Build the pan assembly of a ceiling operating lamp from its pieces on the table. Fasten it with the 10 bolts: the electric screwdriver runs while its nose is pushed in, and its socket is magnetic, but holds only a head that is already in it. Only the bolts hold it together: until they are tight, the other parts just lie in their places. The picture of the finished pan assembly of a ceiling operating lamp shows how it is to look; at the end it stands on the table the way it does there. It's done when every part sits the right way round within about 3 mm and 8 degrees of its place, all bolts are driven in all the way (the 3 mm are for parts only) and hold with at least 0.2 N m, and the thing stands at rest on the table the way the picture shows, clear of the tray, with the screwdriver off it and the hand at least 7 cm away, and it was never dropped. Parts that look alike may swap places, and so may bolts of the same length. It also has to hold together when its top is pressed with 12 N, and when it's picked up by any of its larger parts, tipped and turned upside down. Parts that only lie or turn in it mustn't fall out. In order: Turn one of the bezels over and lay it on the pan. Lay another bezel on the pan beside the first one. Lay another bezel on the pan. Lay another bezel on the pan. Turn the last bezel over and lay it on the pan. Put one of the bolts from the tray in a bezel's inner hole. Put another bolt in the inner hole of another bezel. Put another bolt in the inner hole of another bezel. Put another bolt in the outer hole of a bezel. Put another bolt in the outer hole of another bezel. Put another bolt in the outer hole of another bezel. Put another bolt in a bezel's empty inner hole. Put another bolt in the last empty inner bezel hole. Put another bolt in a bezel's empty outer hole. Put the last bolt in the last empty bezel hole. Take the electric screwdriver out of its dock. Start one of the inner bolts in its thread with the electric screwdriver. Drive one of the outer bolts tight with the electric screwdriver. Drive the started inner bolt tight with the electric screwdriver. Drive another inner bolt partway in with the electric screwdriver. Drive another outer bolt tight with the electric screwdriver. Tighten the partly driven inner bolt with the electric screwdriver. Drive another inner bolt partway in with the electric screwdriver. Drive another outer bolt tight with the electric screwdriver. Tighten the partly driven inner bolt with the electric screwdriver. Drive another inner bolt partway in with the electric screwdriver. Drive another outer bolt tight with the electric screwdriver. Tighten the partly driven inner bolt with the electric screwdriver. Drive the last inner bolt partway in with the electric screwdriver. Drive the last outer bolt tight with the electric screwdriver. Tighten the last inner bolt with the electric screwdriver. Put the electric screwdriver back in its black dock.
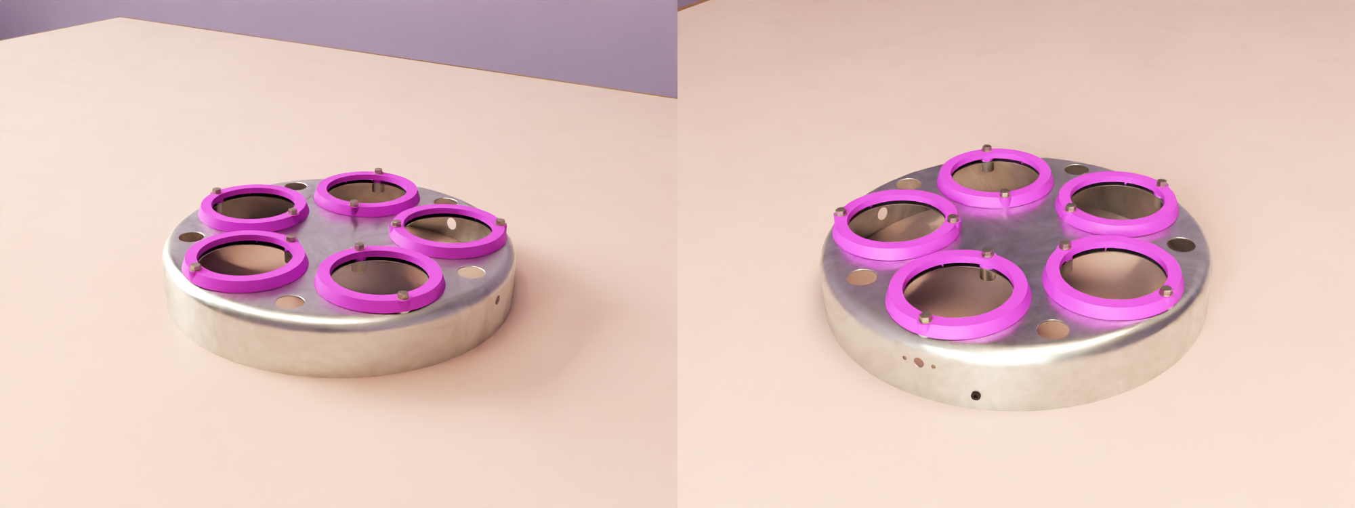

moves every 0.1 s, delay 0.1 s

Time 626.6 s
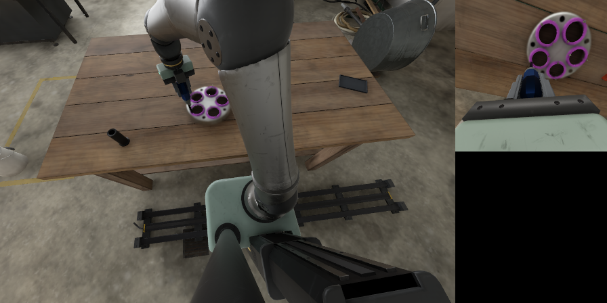C566 R455615367501600499588500548033e505522301

hold
R500508500
hold
hold
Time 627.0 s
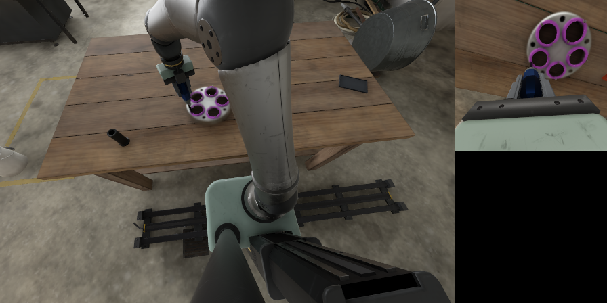C566 R455615367501600499588500548033e505522301

hold
hold
hold
hold
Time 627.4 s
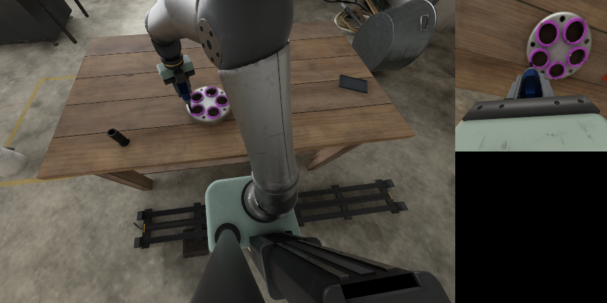C566 R455615367501600499588500548033e505522301

hold
hold
hold
R499508499
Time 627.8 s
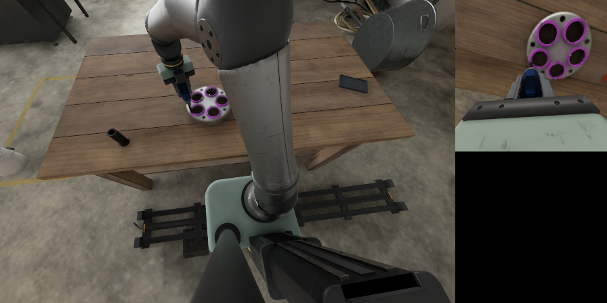C566 R455615367501600499588500548033e505522301

hold
hold
R500507500
hold
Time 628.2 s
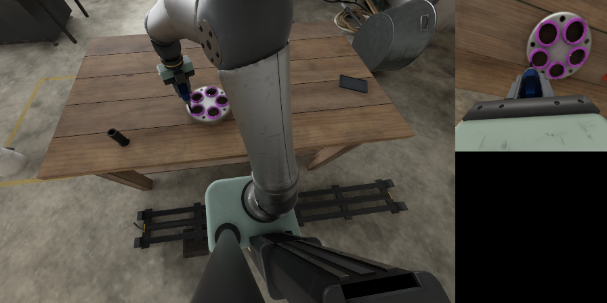C566 R455615367501600499588500548033e504522301

hold
R500508500
hold
hold
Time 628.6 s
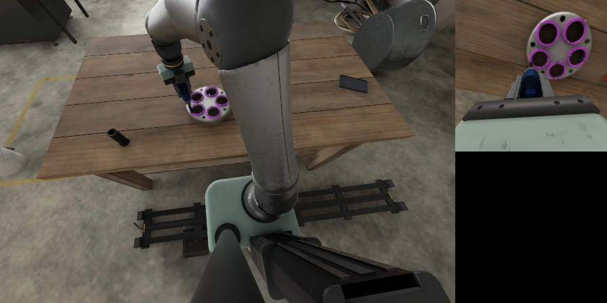C566 R455615367500600499587500549033e505522301

hold
R499507500
hold
R499508500
